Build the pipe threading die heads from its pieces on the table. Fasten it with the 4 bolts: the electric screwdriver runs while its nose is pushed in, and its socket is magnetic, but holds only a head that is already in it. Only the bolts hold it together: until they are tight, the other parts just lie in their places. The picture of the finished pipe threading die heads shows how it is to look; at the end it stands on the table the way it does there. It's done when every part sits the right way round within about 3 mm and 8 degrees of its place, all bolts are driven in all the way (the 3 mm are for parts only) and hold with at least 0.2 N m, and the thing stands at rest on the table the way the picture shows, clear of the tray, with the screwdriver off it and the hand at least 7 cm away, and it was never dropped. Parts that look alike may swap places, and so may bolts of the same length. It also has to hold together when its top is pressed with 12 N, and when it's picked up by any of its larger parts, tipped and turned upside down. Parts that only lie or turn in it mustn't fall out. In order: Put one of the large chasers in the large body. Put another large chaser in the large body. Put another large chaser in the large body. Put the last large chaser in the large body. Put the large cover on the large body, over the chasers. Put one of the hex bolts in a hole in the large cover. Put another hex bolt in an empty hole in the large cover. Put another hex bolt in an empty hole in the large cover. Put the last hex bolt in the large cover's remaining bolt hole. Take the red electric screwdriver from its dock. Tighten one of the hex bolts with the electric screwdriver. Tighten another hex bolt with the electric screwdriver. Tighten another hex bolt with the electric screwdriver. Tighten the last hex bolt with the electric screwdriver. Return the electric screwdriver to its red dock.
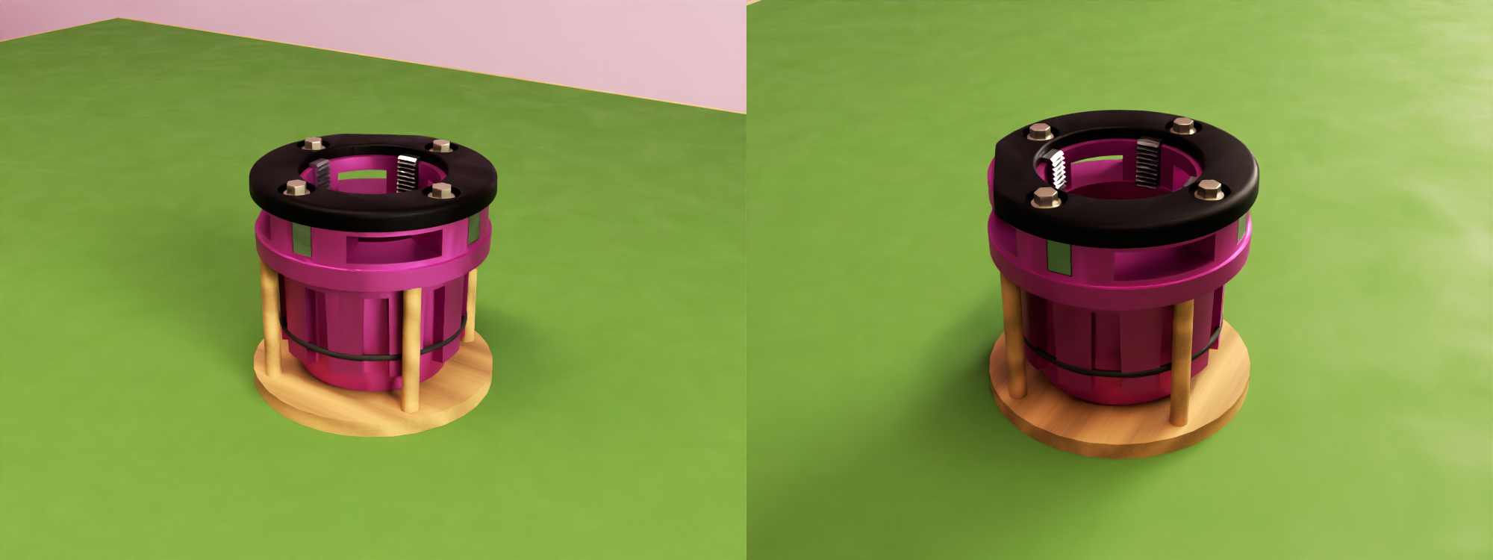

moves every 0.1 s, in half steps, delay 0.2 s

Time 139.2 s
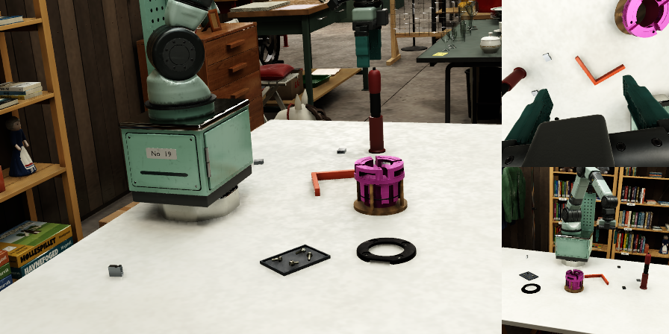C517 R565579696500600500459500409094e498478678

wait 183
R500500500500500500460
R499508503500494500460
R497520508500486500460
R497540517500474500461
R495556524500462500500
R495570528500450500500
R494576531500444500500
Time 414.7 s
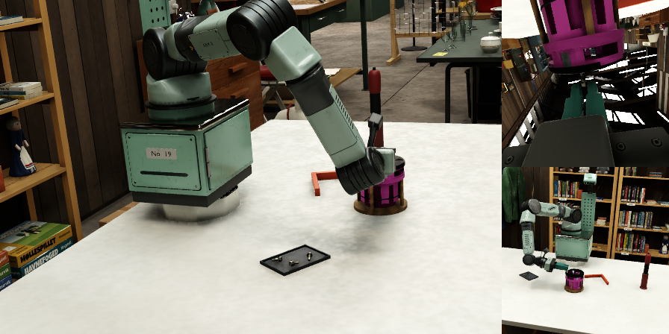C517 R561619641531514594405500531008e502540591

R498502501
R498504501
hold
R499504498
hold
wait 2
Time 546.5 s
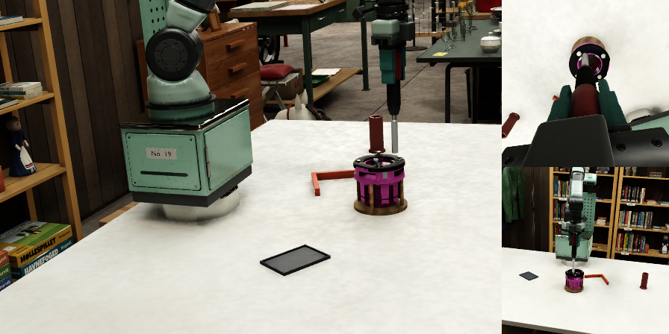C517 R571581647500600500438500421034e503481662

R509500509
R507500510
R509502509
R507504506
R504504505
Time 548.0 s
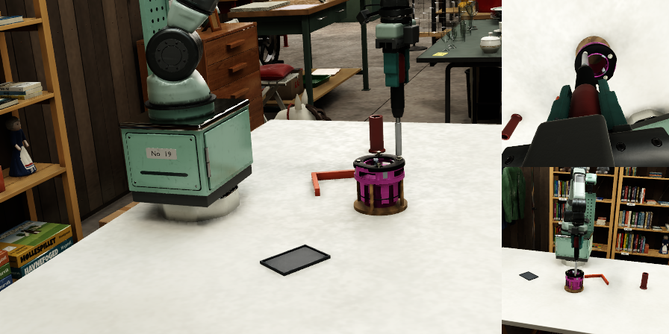C517 R573584650500600500438500421034e505482663

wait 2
R500500500
R499504498
R499510498
R499510498
R500510500
R500510500
R500512500
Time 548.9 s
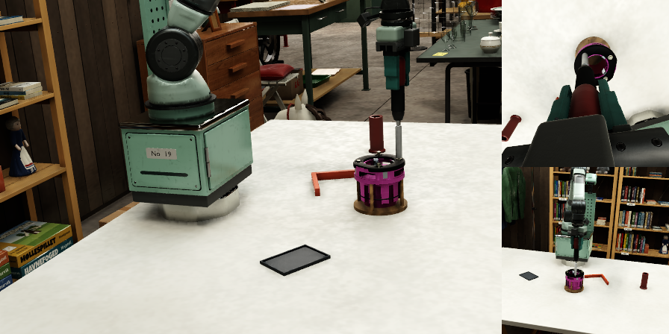C517 R573586650499600500438500421034e506483663

hold
hold
hold
R498508501
hold
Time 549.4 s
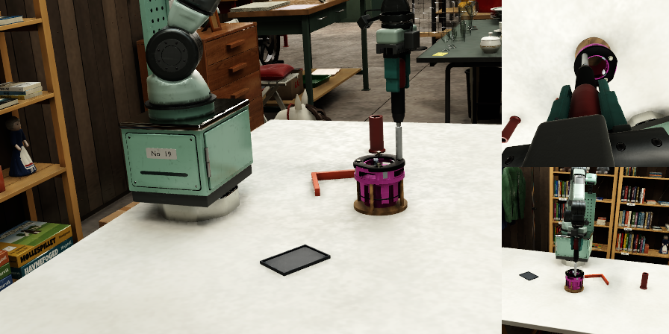C517 R573586650499600500438500421034e507483663

R500508500
R500508500
hold
hold
hold
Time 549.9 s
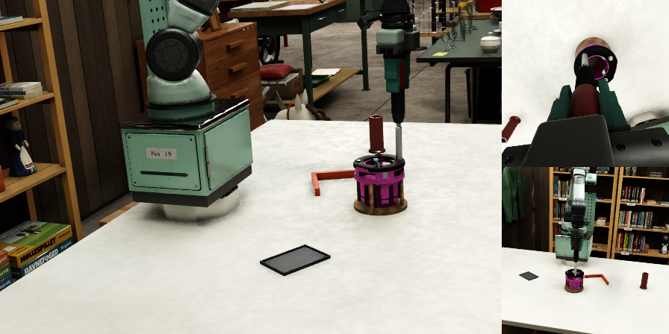C517 R573587650499600500438500421034e507483663

hold
hold
hold
R498510501
hold
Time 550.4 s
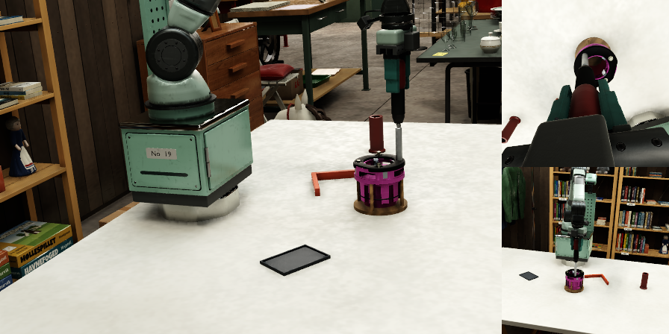C517 R573587650499600500438500421034e507483663

R500510500
R500510500
hold
R498510501
R498510501
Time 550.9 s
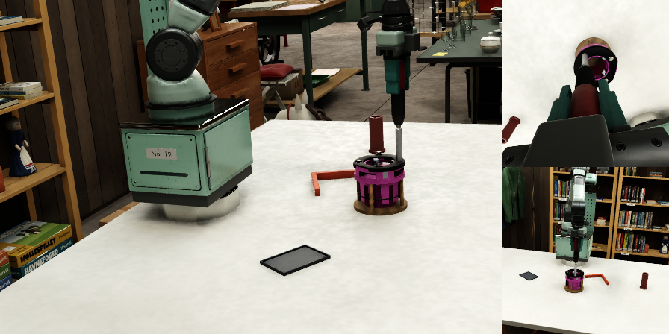C517 R573588650499600500438500421034e507484663

R498512501
hold
R500510500
hold
R500512500
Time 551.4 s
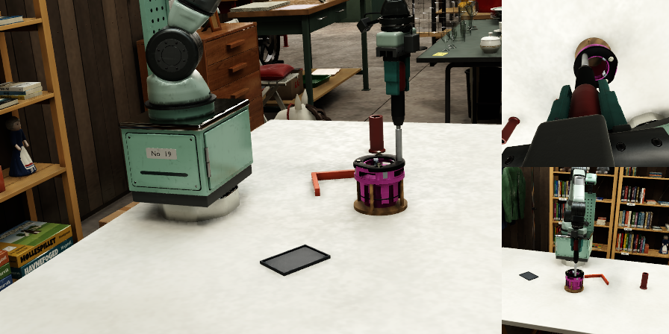C517 R573588650500600500439500421033e507484663

hold
hold
hold
hold
hold
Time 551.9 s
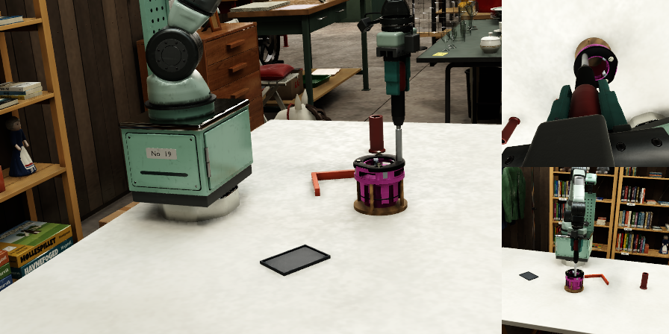C517 R573588650499600500438500421034e507484663

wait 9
Re501502488
R498510501
R500508500
R500504500
R500498500
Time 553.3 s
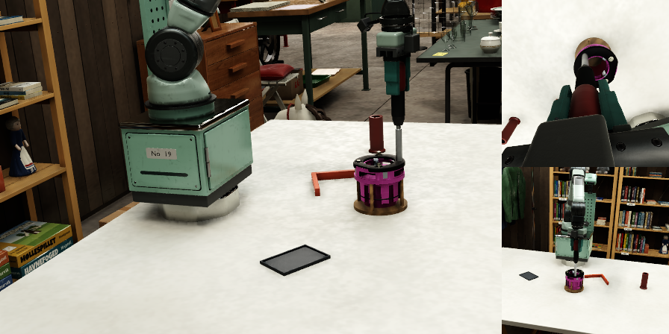C517 R573588650499600500438500421034e507484662

R500490500
R498486501
R493480499
R484476494
R477480488
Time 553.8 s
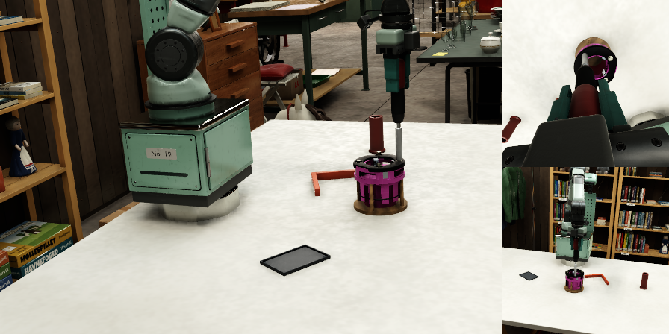C517 R573586650500600500438500421034e506483662

R470486481
R464488479
R464492479
R469494485
R478496490
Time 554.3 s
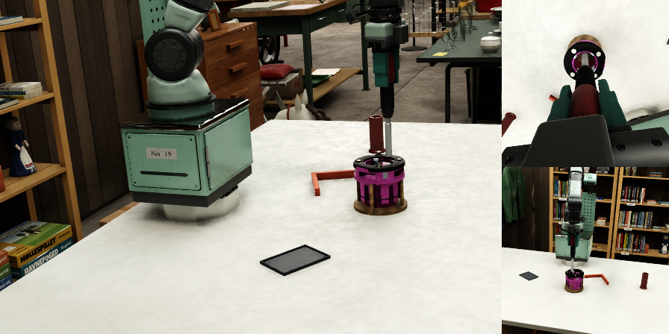C517 R566582646500600500438500421034e500479661

R489496494
R497498497
hold
hold
hold
hold
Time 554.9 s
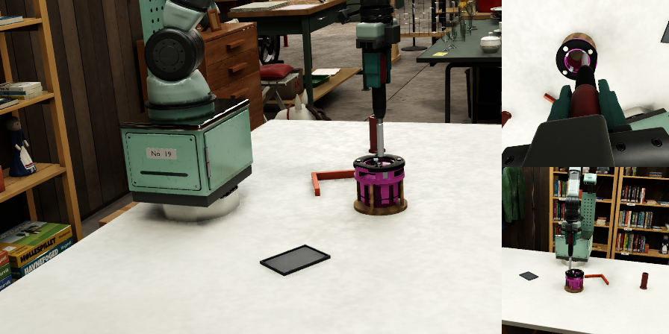C517 R562582644500600500438500421034e497477660

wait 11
R497498499
R497498497
R496498495
R497500493
R496500491
R495498489
R498498490
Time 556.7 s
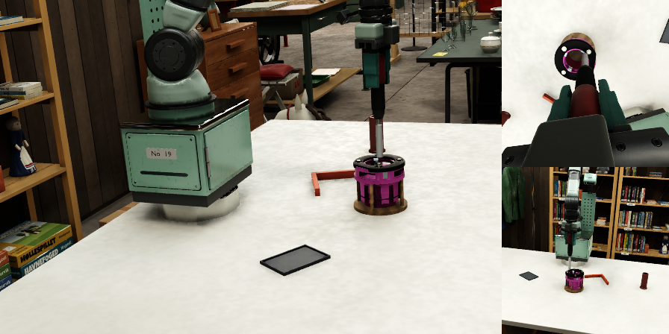C517 R561582643500600500438500421034e496477660

R499500492
R498502495
R497504497
hold
R500504500
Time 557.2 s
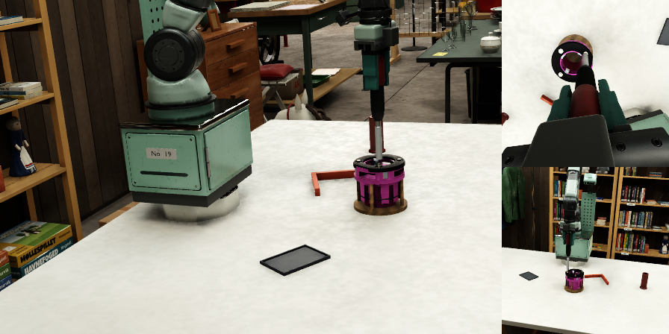C517 R561582641500600500438500421034e496477659

hold
hold
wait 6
R500502500
R500508500
R500510500
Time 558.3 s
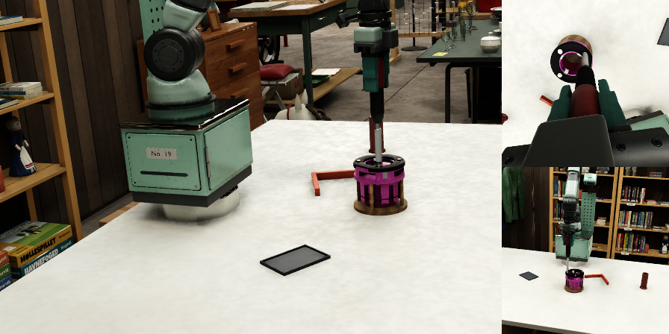C517 R561584640500600500438500421034e497477659

R500510500
R500510500
R500510500
R500510500
R500508500
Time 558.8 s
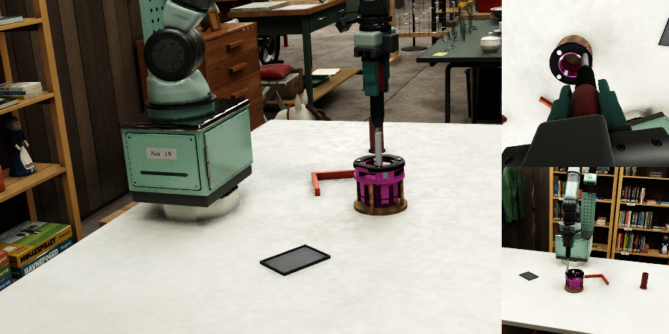C517 R561586640499600500438500421034e498478659

hold
hold
R500508500
hold
hold
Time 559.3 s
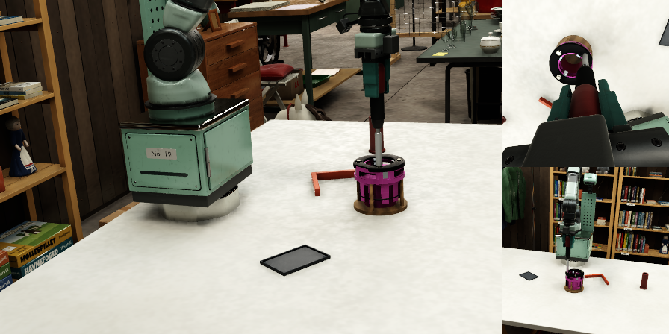C517 R561586640499600500438499421034e499478658

hold
hold
hold
hold
hold
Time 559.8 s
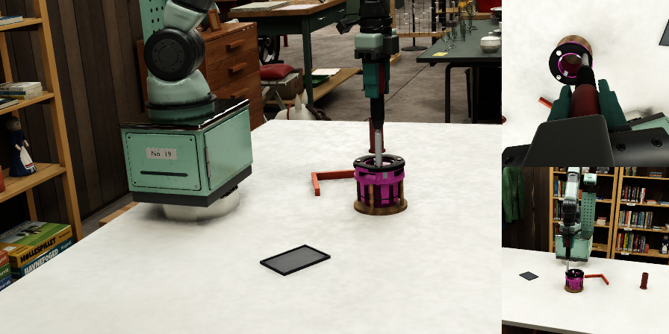C517 R561587640499600500438499421034e499479658

R500506500
R500508500
R500508500
R500510500
hold
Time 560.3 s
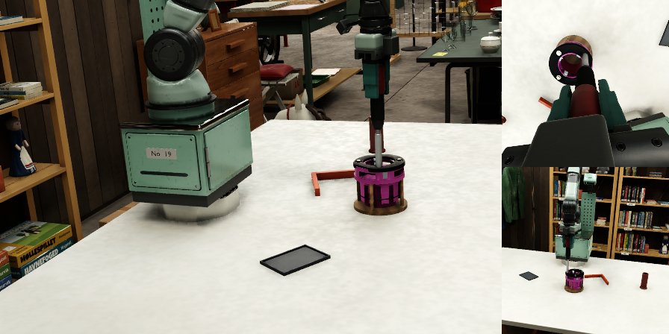C517 R561587640499600500438499421034e499479658

R500508500
R500510500
hold
hold
R500508500
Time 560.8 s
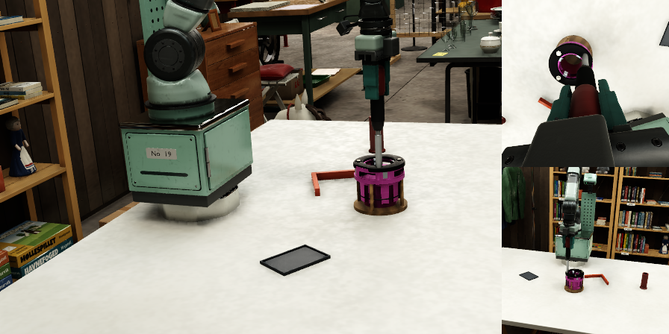C517 R561588640499600500438499421034e499479658

R500510500
hold
R500510500
hold
R500512500
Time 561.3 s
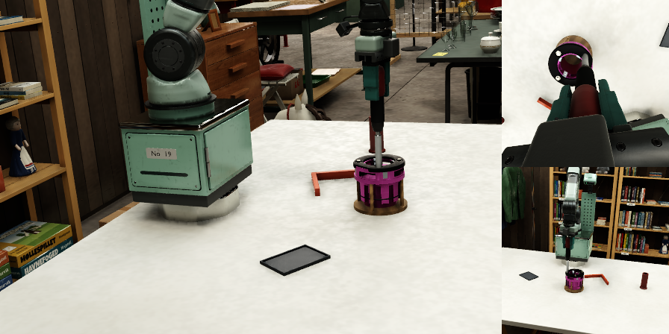C517 R561588640499600500439499421034e499479658

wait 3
R498510501
hold
R500512500
hold
hold
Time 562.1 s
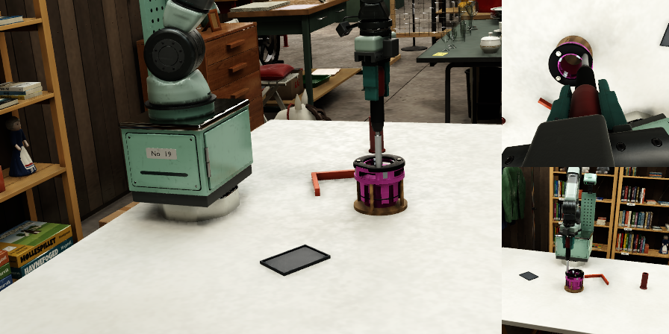C517 R561588640499600500438500421034e499479658

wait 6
R498510501
R498508501
R498504501
R498496501
R498488501
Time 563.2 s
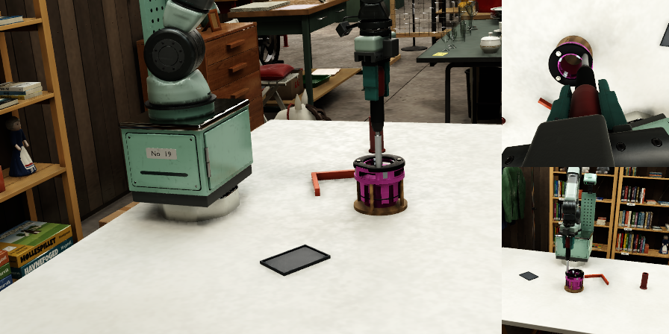C517 R561588640499600500438500421034e499479658

R500482504
R502476510
R506476519
R507482530
R507486541
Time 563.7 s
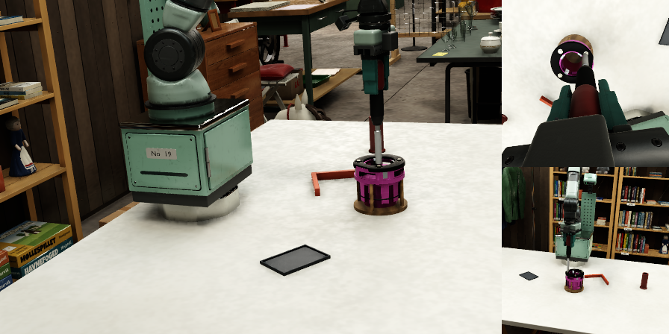C517 R561584642500600500438500421034e497478659

R509490549
R511494554
R510496552
R509496544
R507496534
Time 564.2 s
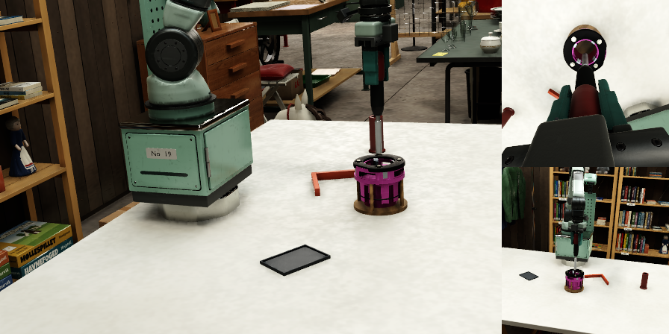C517 R563582653500600500438500421034e496477663

R505496522
R501498513
R500498504
hold
hold
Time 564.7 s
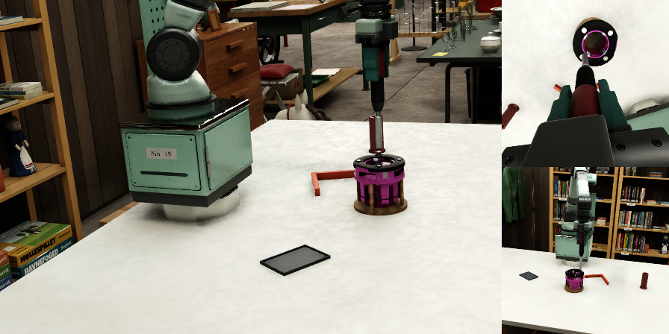C517 R564582660500600500438500421034e497477666

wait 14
R502500499
R501502502
R501502506
R500502509
R502502510
